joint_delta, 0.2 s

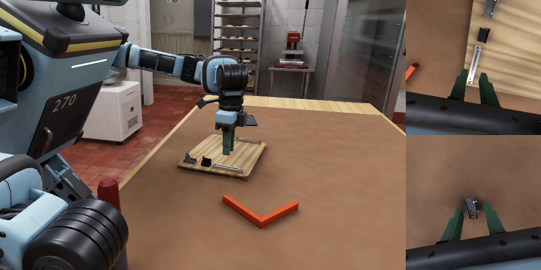R joints 104 71 -84 73 87 -79 24, 505 -575 21, -1 -1 -100, -36 -93 2, 39. L joints 108 14 -78 78 77 -96 -127, 563 42 84, 0 0 -100, 16 99 0, 23. Torso joints 357. Base. Camera 664 -768 426, -20 92 -35, 98 22 2

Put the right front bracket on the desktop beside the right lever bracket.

R494499499498500508500500
